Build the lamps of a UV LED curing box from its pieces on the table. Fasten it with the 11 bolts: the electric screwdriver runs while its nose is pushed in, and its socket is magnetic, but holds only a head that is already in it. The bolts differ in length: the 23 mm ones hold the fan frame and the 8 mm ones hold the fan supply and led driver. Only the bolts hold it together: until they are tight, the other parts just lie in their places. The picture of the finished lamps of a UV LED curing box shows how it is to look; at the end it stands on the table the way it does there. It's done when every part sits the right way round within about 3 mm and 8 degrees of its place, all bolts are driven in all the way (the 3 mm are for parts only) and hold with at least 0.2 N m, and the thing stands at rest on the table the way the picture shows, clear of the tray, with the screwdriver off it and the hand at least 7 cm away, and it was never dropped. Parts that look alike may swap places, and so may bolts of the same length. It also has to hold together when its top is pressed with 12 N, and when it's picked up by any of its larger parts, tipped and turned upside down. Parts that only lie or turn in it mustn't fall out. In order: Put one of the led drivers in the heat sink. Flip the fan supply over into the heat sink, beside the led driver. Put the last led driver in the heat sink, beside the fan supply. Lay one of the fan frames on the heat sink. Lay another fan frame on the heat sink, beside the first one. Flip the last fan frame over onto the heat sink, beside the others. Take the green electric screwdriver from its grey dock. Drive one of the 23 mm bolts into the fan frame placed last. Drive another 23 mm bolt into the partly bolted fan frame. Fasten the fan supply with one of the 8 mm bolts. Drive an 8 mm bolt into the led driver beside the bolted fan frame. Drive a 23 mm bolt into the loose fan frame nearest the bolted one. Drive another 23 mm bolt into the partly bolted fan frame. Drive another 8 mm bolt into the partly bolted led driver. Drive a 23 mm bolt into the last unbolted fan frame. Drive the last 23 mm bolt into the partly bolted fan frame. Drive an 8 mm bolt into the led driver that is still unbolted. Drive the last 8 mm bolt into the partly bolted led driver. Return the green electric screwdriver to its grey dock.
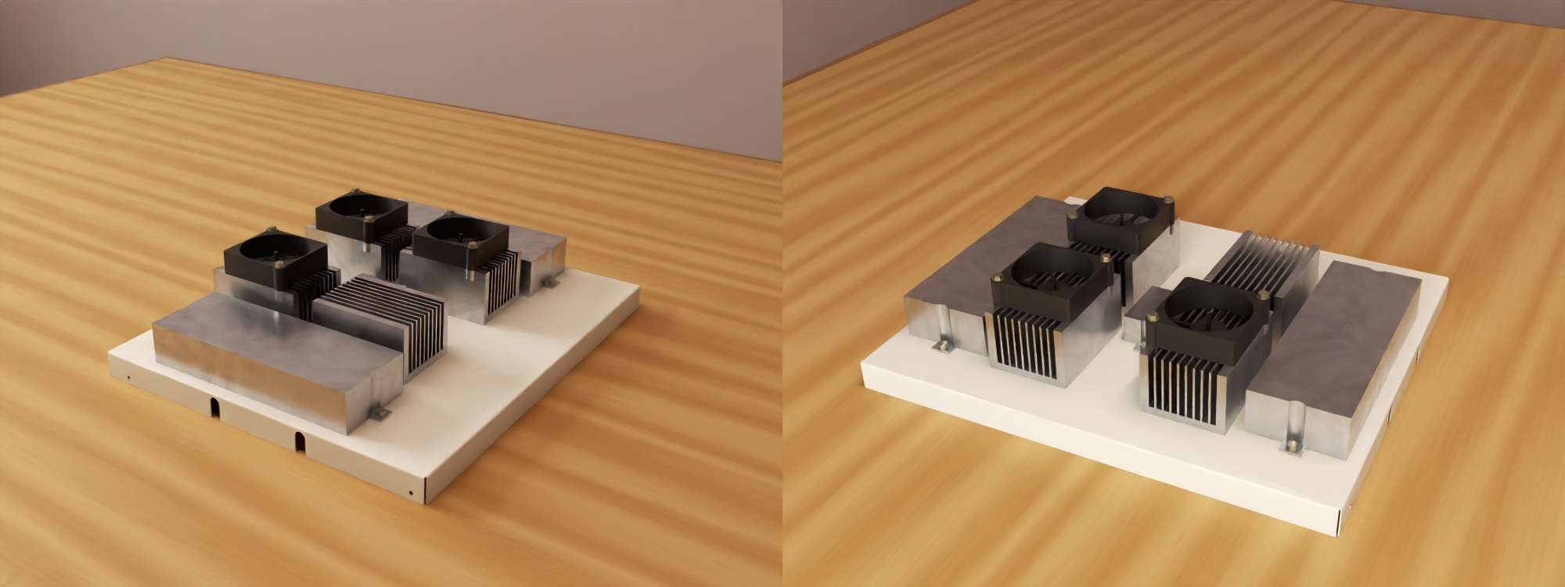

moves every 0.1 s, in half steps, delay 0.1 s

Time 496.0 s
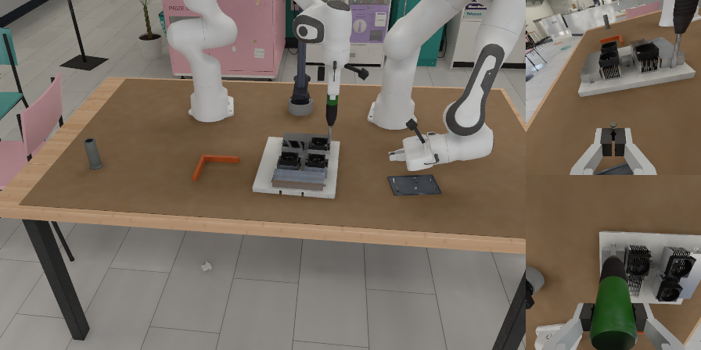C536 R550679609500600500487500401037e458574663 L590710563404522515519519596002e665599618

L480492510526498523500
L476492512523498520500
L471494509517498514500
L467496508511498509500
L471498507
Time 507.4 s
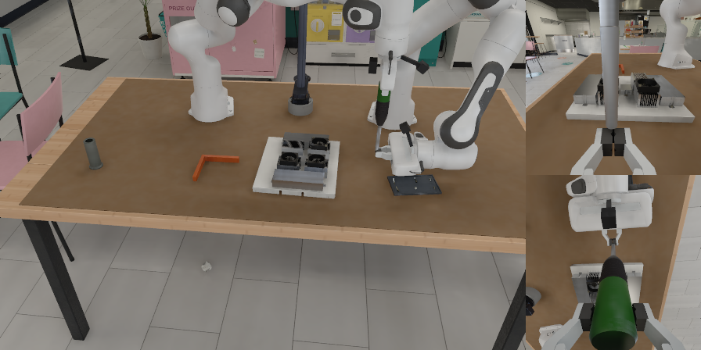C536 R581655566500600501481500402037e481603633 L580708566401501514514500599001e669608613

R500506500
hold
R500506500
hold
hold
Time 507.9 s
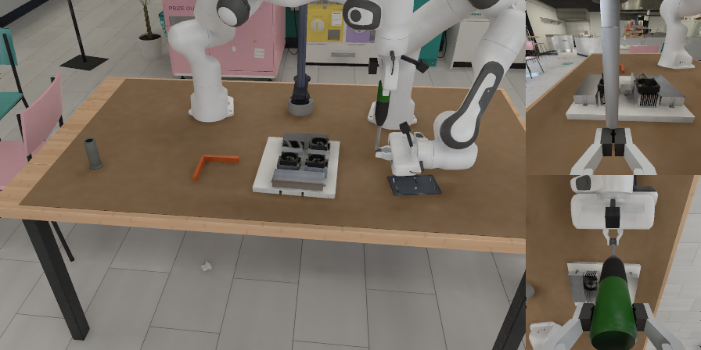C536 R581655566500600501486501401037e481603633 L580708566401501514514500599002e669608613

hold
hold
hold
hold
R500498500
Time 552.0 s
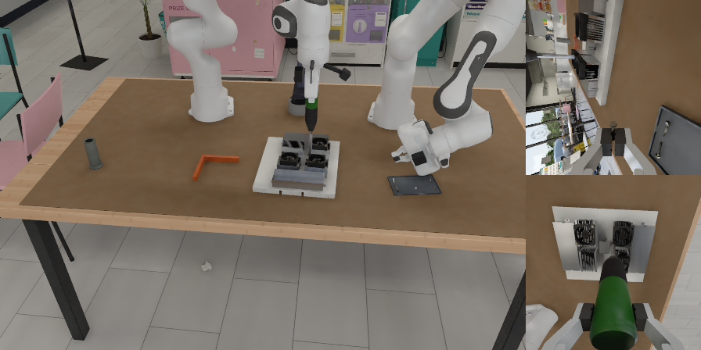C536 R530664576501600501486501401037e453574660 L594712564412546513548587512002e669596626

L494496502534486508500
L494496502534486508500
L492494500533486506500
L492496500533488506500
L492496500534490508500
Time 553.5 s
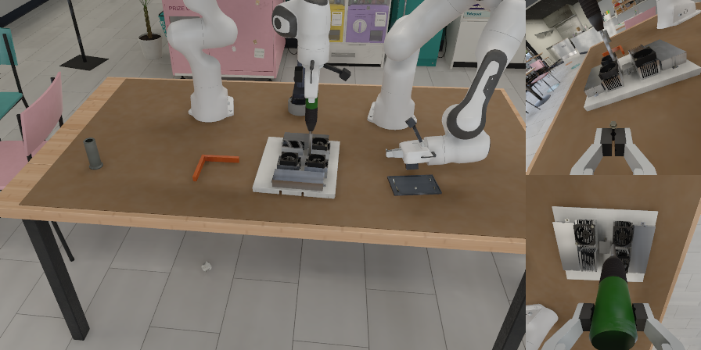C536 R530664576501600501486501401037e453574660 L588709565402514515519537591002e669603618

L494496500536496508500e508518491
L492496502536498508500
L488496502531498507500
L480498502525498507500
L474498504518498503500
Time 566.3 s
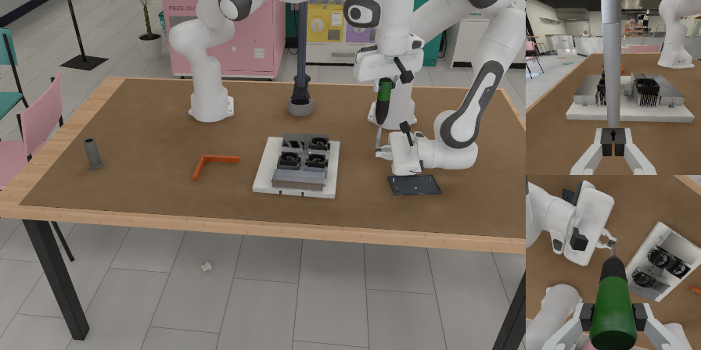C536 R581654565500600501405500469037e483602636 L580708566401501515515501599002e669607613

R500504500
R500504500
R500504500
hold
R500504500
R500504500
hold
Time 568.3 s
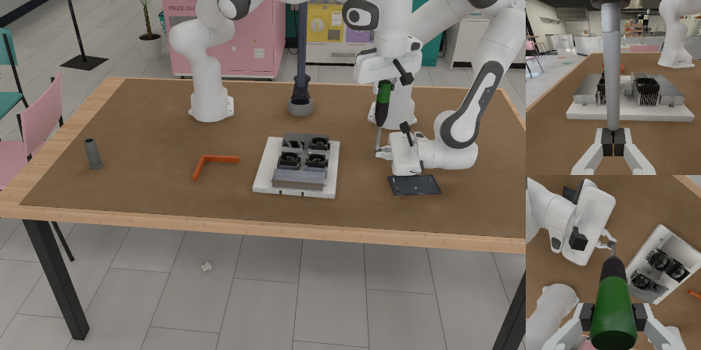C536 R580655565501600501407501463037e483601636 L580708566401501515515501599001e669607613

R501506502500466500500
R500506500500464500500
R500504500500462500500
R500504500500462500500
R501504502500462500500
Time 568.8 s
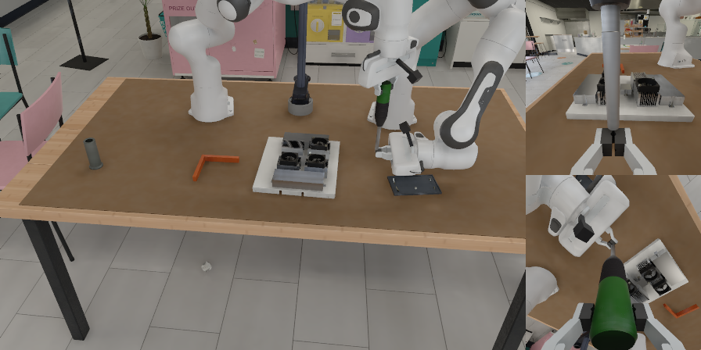C536 R581655565501600501423501436037e482602635 L580708566401501515515501599002e669607613

R500506500498462501500
R501504502498462501500
R503506501500464500500
R503504501500462500500
R499506498502462499500 L500496500500498500507
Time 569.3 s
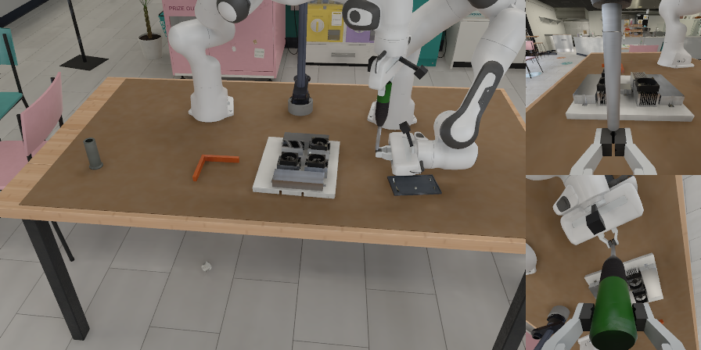C536 R581655566500600500450500413037e482602635 L580708566401501515515501599003e669607613

R499504498502462499500
R500504500500466500500
R501504504498468501500
R501506502500476500500
R501506502500484500500 L500498500
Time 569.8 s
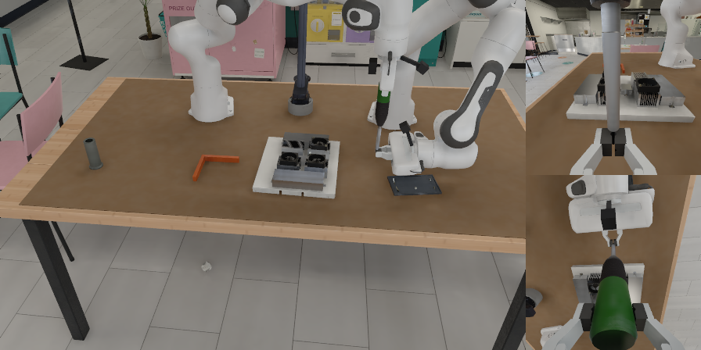C536 R581655566501600501480501402037e481603633 L580708566401501514514501599003e669607613

R500504500500490500500
hold
R499508498
R500504500 L500496500501500502500
L499498498
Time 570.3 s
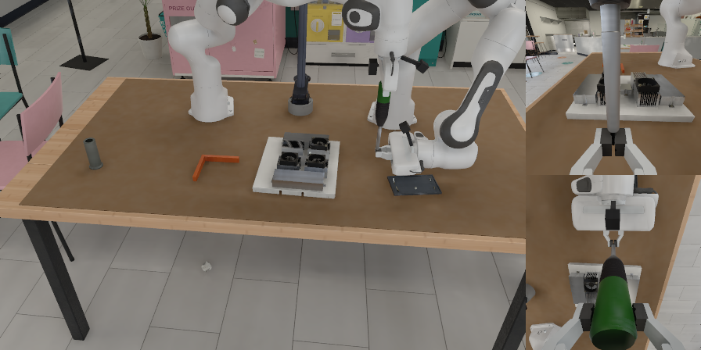C536 R581655566501600501486502401037e481603633 L580708566401501514514501599003e669607613

hold
hold
hold
R498508501
R501506502
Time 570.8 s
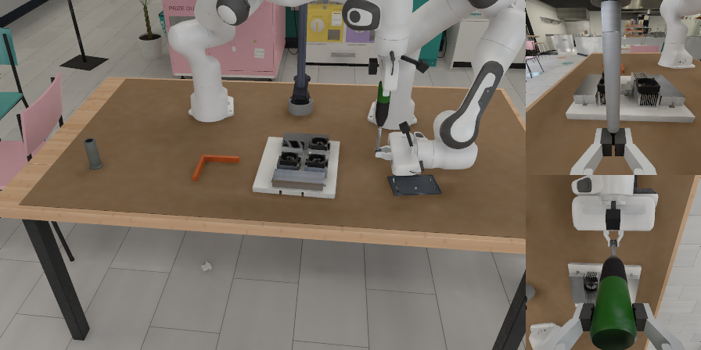C536 R581655566501600501486501401037e481603633 L580708566401501514514500599002e669607613

hold
L500498500500500500515
R498508501 L500498500500500500511
R497506499
hold
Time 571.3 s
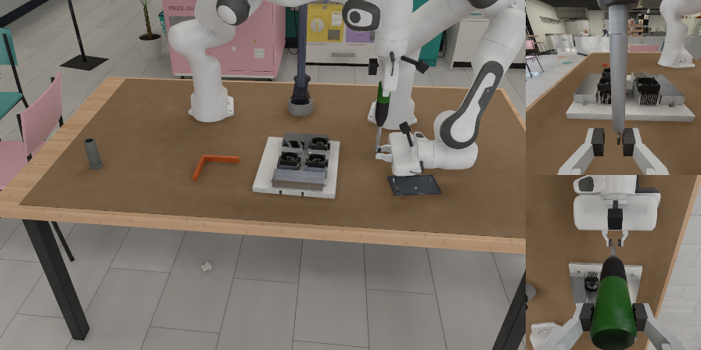C536 R581656566501600502486502401037e481603633 L580708566401502515515501599017e669607613

hold
hold
hold
hold
R500494500 L502500499
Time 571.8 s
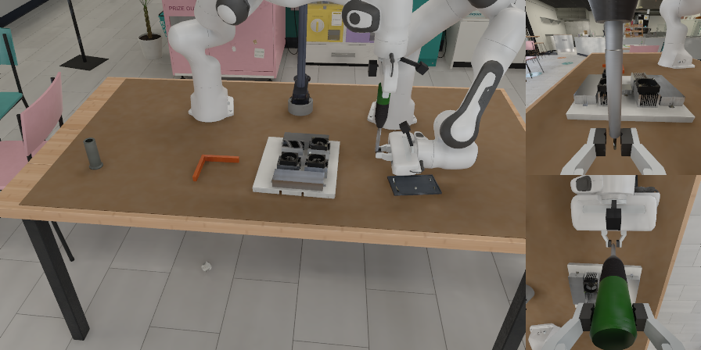C536 R581656566501600501486501401037e481603633 L580708566401501514514501599014e669607613

R500490500 L508500500
R493488498 L518500497
R480486498 L528500496498500501500
R456488495 L532500496491500499500
R433490494 L530502495482500497500
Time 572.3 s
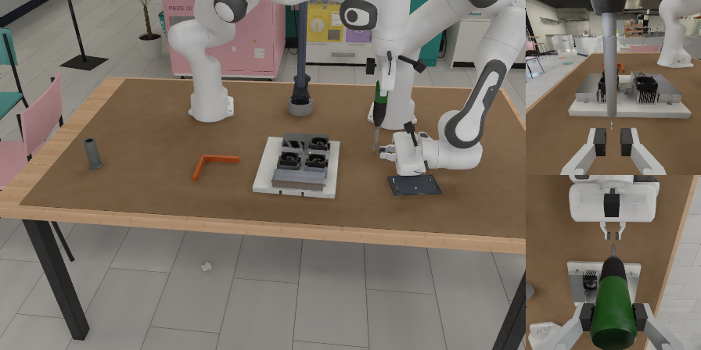C536 R578654565501600501486501401037e479601634 L584708566401501514514502599014e669607614

R412494494 L523502493475502495497
R398496496 L513504494469504493507e504494511
R392498496 L507502496464502492500
R393500491 L505502496462502493500
R405504492 L505504496462504493500
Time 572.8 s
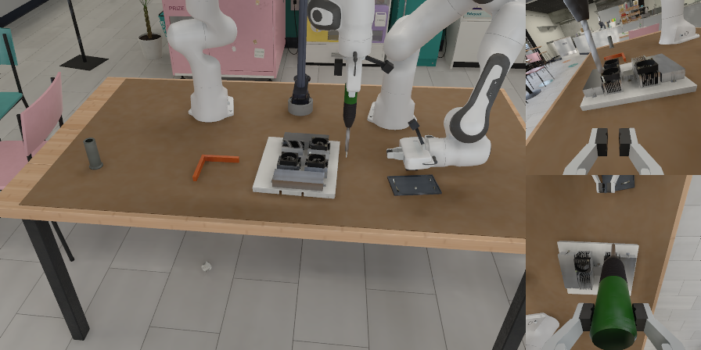C536 R554654564501600501486501401037e464586640 L589708564402510514517527595011e670605617

R425506494 L506504498462506493500
R449508497 L508504498462506493500
R472508498 L506502498462506493500
R492506500 L506502498464506492500
R498500501 L506504498464508492500
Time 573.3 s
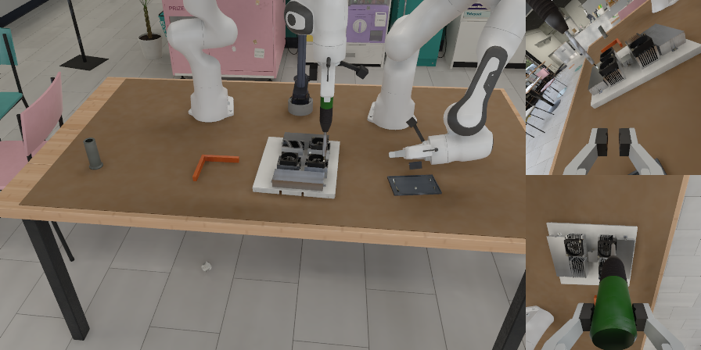C536 R539657563501600501486501401037e456580647 L590709563403521514524557578011e669602620

L505504496464510492500
L505504496464510492500
L507504496464510492500
L507504496464510492500e502494512
L507502496464512492500
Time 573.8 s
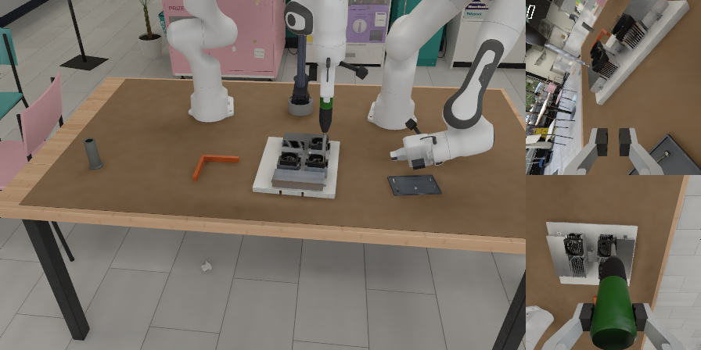C536 R539657563501600501486501401037e456580647 L592710562406532514535578552011e668599622

L506502498464512492500
L506502498464514492500
L506504498466514492500
L505504496466516492500
L507504496466516492500
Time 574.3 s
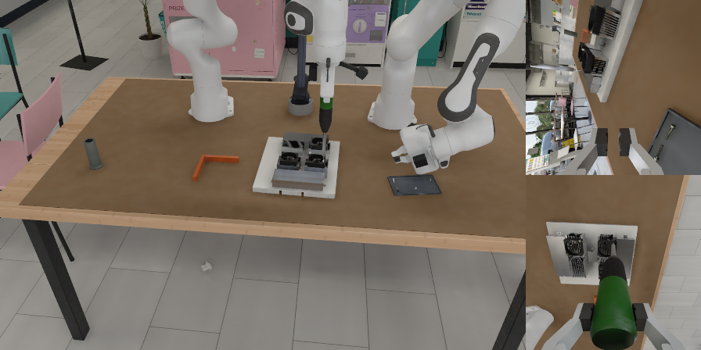C536 R539657563501600501486501401037e456580647 L593711562411543513545587520011e668597624

L507502496466516492500
L507502496466516492500
L505502496467518494500
L505504496469520493500
L505504496469520493500
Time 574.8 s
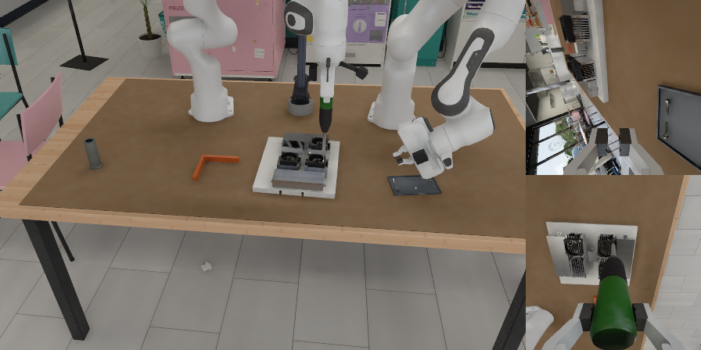C536 R539657563501600501486501401037e456580647 L595712561416553512551584484011e667595626

L505504496468520491500
L507504496468520491500
L508504498470522492500
L508504498470522492500
L505502496470524491500
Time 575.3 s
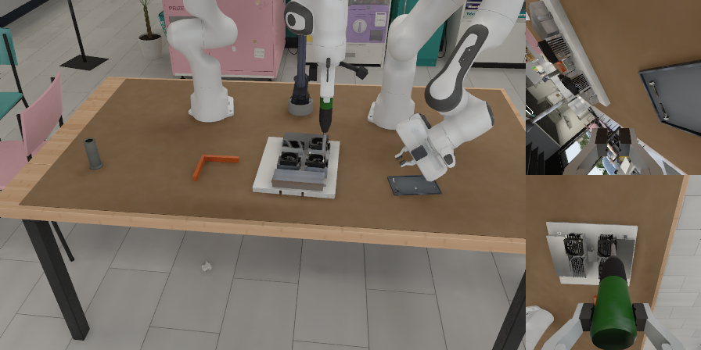C536 R539657563501600501486501401037e456580647 L597713560423563511550571451011e667594627

L507502496472524490500
L509504495472524492500
L509504495472524492500
L506504494472526492500
L506502494474526491500
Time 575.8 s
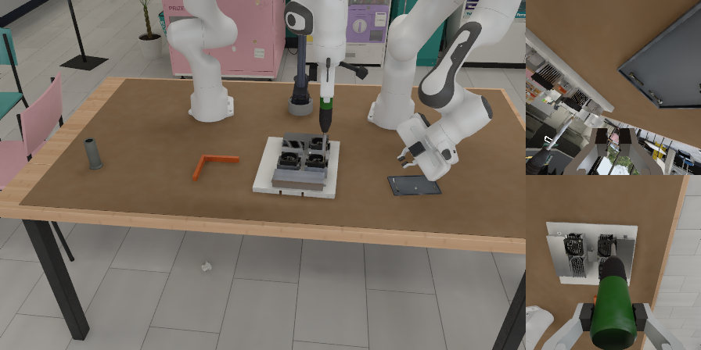C536 R539657563501600501486501401037e456580647 L599713558431571510541550424011e666593628

L507504496474526491500
L507502496474528491500
L506504498474528491500
L505504496476528491500
L507504496478528490500
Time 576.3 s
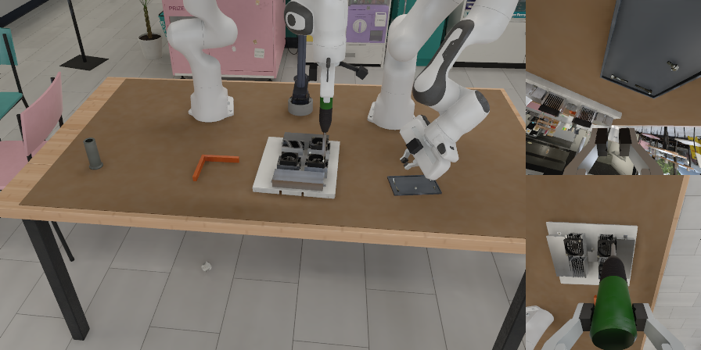C536 R539657563501600501486501401037e456580647 L601714557439579509522527406011e664591628

L509502495478530490500
L509502495478530490500
L507502496478530490500
L507502496478530490500
L507502496481532491500
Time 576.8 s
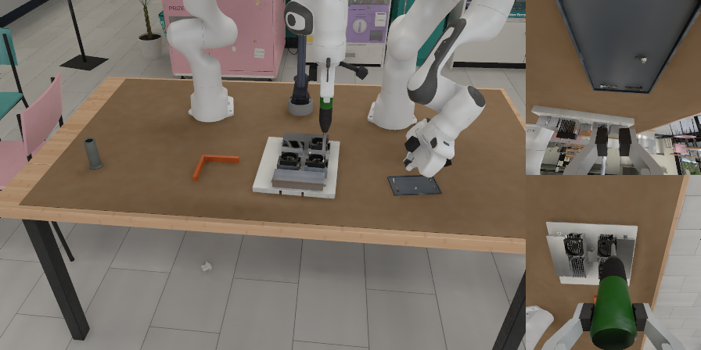C536 R539657563501600501486501401037e456580647 L602715556449586508496506400011e661590627

L507504496481532491500
L507504496482532491500
L507502496482532489500
L507500496482532489500
L508502498484532490500
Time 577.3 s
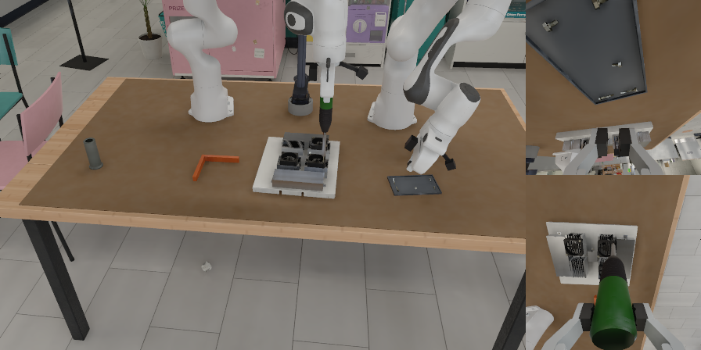C536 R539657563501600501486501401037e456580647 L604716555459591506466491406011e659588626

L508504498484534490500
L508504498486534490500
L508502498486534490500
L508502498486534490500
L506502498486536490500
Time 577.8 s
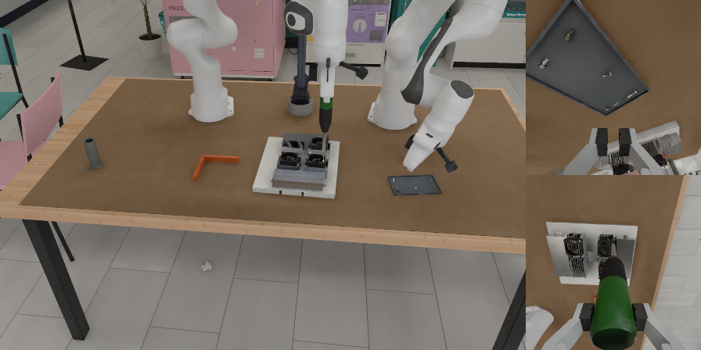C536 R539657563501600501486501401037e456580647 L606716554469595505437483424011e655587626

L505502496488536489500
L507502496490534488500
L506502498490534488500
L506502498490536488500
L508502498492536488500
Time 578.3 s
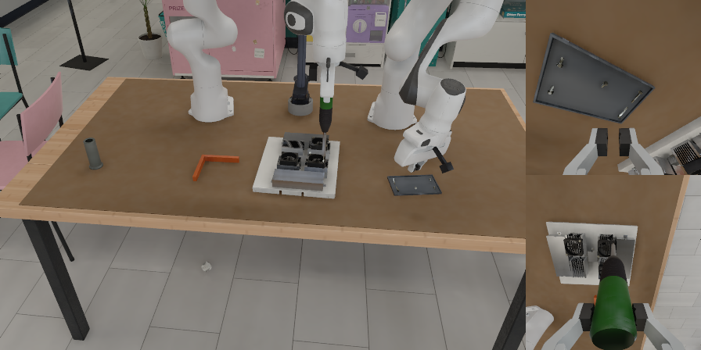C536 R539657563501600501486501401037e456580647 L608717554480598503415484450011e652585625

L508500498492536488500
L508502500492536488500
L506502500495536489500
L506504500496536489500
L506506500496534489500
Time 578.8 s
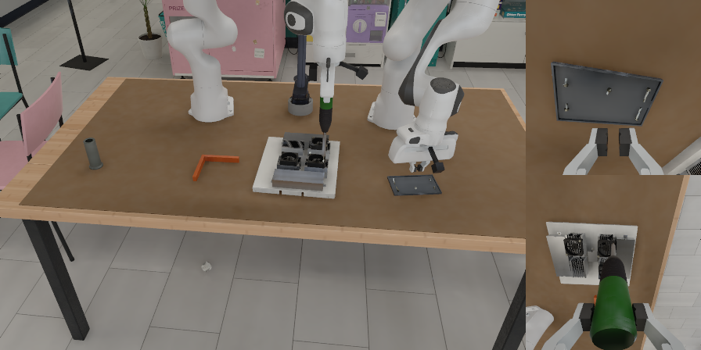C536 R539657563501600501486501401037e456580647 L610718553492600501402492483011e648584624

L506512500496530489500
L506516500498524492500
L502524499498516494500
L502522499499508496500
L500512500
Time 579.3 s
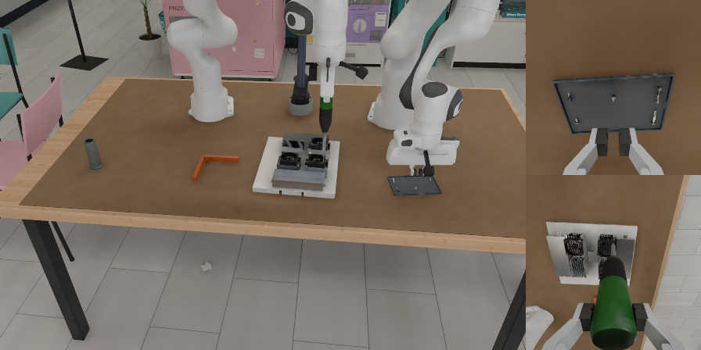C536 R539657563501600501486501401037e456580647 L611722553500600500400500505011e647585620

hold
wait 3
L500502500
L500506500
L500510500
L500508500
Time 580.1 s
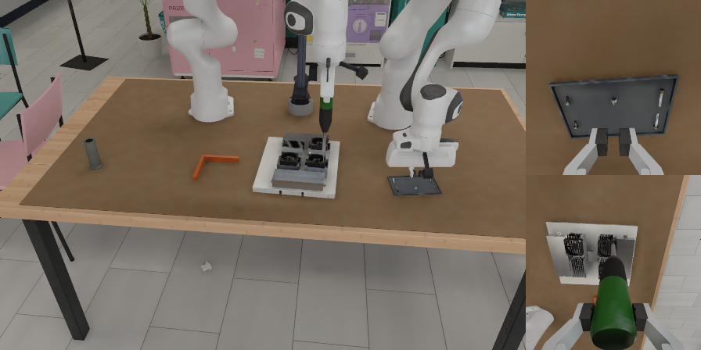C536 R539657563501600501486501401037e456580647 L611723553500600500400500506011e648586619

hold
hold
hold
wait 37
R499500498
R499502496
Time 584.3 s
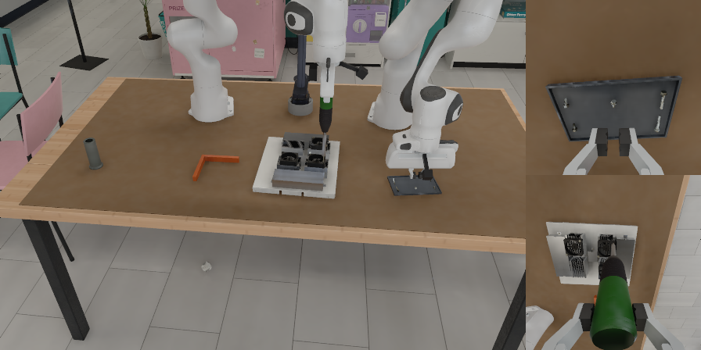C536 R539657563501600501486501401037e456580647 L611724553500600500400500506011e648587618

R499504496
hold
hold
hold
hold
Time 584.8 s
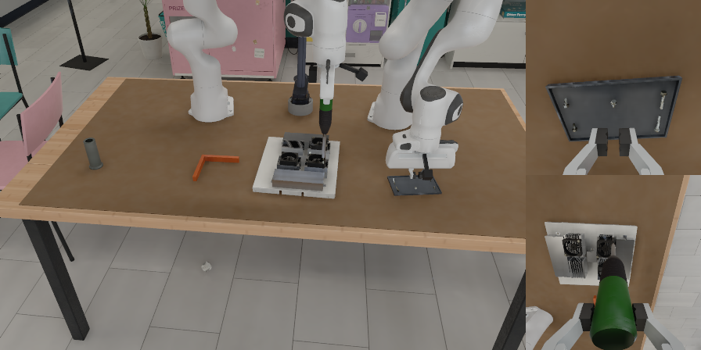C536 R539658562501600501486501401037e456580646 L611724553500600500400500506011e648587618

hold
hold
R503496501
hold
hold
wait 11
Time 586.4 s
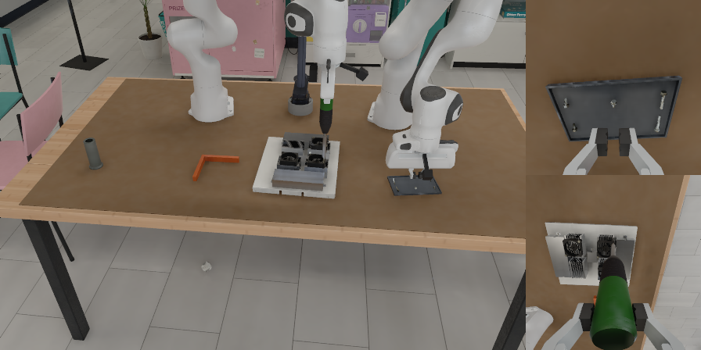C536 R539658562501600501486501401037e456580646 L611724553500600500400500506011e648587618

hold
hold
R500498500
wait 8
R500500500
R500502500
R500504500
R500504500
R500504500
R500504500
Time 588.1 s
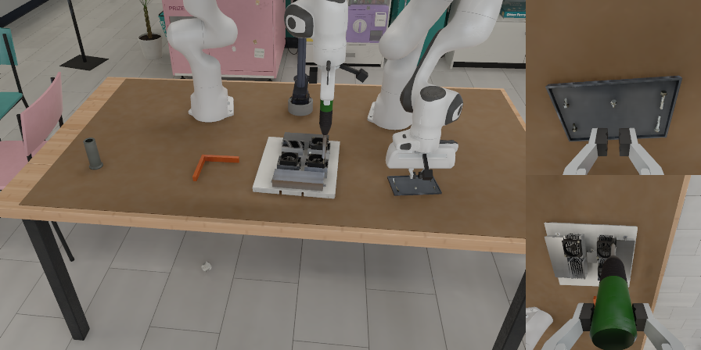C536 R539659562501600501486501401037e456580646 L611724553500600500400500506011e648587618

R500502500
R500502500
hold
R500500500
hold
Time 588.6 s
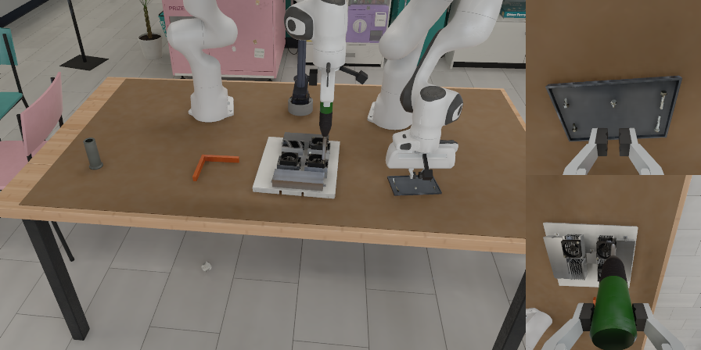C536 R539660562501600501486501401037e456581645 L611724553500600500400500506011e648587618

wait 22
L500502500
R500500500 L500506500500502500500
R500502500 L499514498500506500500
R500504500 L499522498500508500500
R501504502 L499528498500508500500
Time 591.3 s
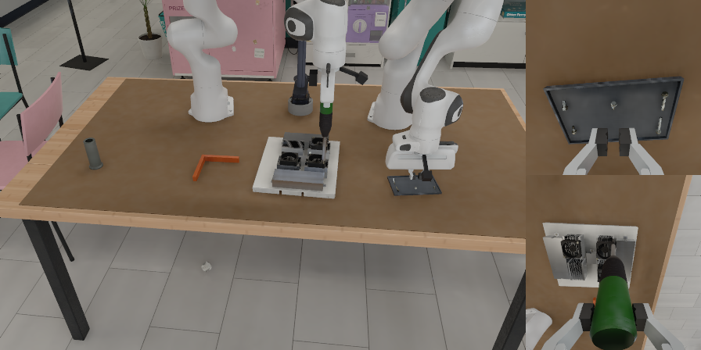C536 R539661562501600501486501401037e456581645 L611726553500600500400500508011e648588617

R501504502 L498528501500506500500
R500502500 L500522500500504500500
R500500500 L500514500
L502508499
R500498500 L500504500
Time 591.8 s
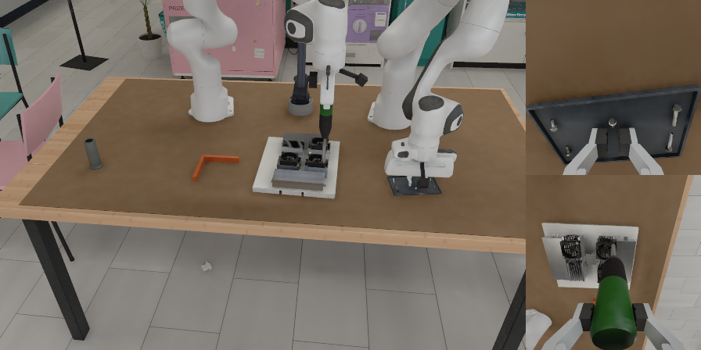C536 R539662562501600501486501401037e456581645 L611732553500600500401500512011e650593612

L500502500
hold
R500500500
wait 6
R502500499
hold
hold
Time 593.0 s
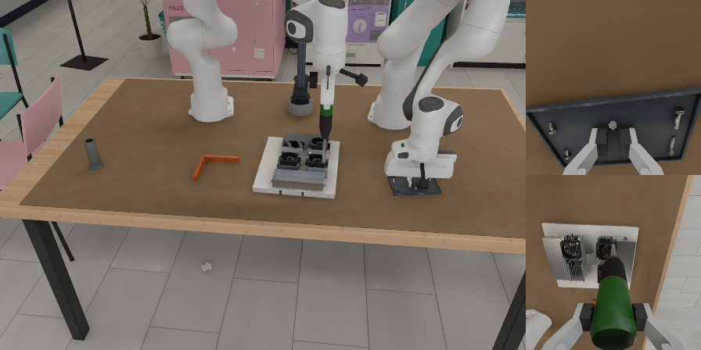C536 R540662562501600501486501401037e456581645 L611732553500600500401500512011e650593611

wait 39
L500500500500500500497
hold
hold
L500500500500500500497
hold
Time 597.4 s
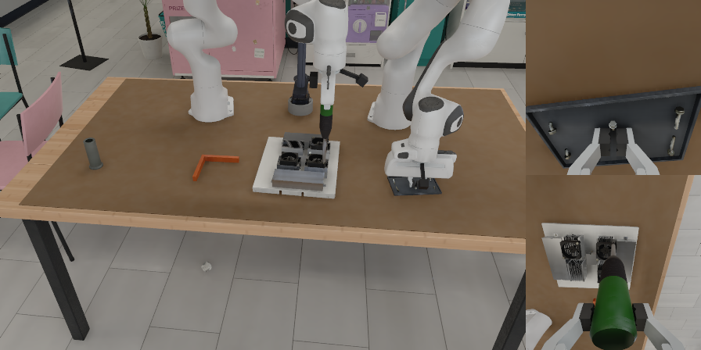C536 R540662562501600501486501401037e457581645 L611732553500600500401500512005e650593611

hold
hold
hold
L500500500500500500507
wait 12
L500498500
R500502500 L500492500
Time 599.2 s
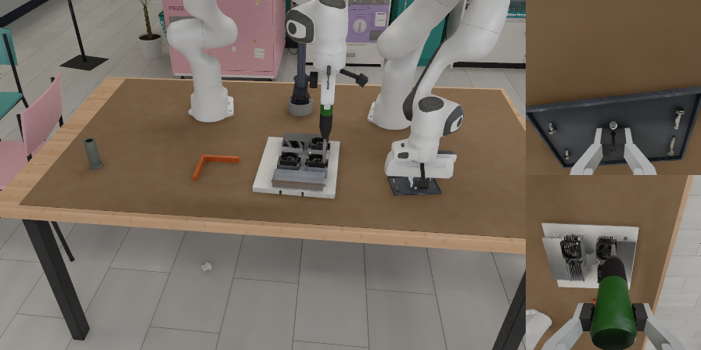C536 R540662562501600501486501401037e457581645 L611732553500600500401500512002e650593611

R500504500 L499478498
R500506500 L499462498
R501506502 L500454500503494501500
R501508502 L498456501504486505500
L496468501502476508500
